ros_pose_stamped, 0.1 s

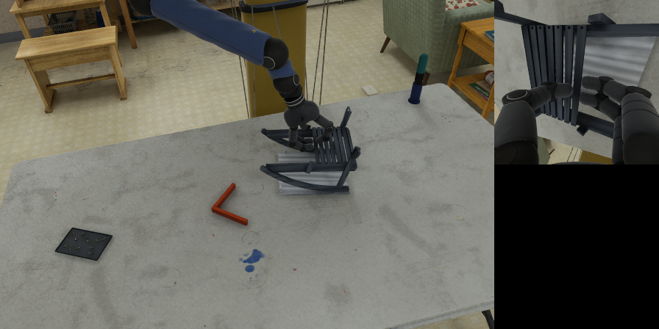R 817 -116 130, 10 35 -93, -23 -90 -37, 11, tips 0 -18 159, 15 16 160, -15 16 160. Base. Camera 1864 -512 1038, -74 11 -66, 21 97 -7
pose: {position: {x: 0.8169, y: -0.1161, z: 0.1305}, orientation: {x: -0.975, y: 0.122, z: -0.026, w: 0.185}}
gripper: {position: 0.0110}
thumb: {thumb_x: 0.0000, thumb_y: -0.0176, thumb_z: 0.1588}
index: {index_x: 0.0152, index_y: 0.0162, index_z: 0.1602}
middle: {middle_x: -0.0152, middle_y: 0.0157, middle_z: 0.1599}
base: {forward: 0.0000, left: 0.0000, turn_left: 0.000}

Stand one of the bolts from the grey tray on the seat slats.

pose: {position: {x: 0.8176, y: -0.1129, z: 0.1296}, orientation: {x: -0.980, y: 0.123, z: -0.022, w: 0.155}}
gripper: {position: 0.0112}
thumb: {thumb_x: 0.0000, thumb_y: -0.0183, thumb_z: 0.1588}
middle: {middle_x: -0.0152, middle_y: 0.0158, middle_z: 0.1598}
